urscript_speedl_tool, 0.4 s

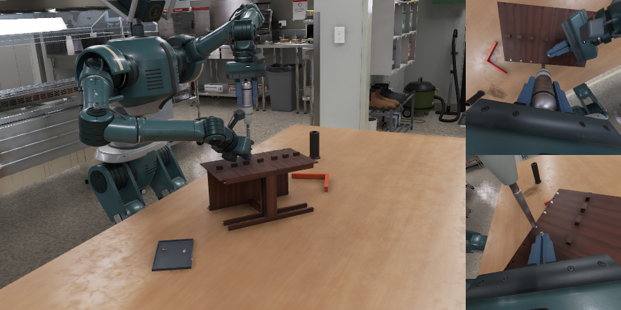R 20 425 1371, 42 57 70, 86 0 -51, 2. L 29 267 1420, 0 100 0, -97 0 -24, 34. Base. Camera 595, -2 29 96, 100 5 0

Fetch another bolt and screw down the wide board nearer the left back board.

speedl(in_tool([0.040, -0.001, -0.027, 0.00, 0.00, 0.00]), a=5) # right
rq_move(254) # right
speedl(in_tool([-0.002, -0.005, -0.087, -0.04, 0.03, 0.00]), a=5) # left
rq_move(255) # left
set_base([0.000, 0.000, 0.000])
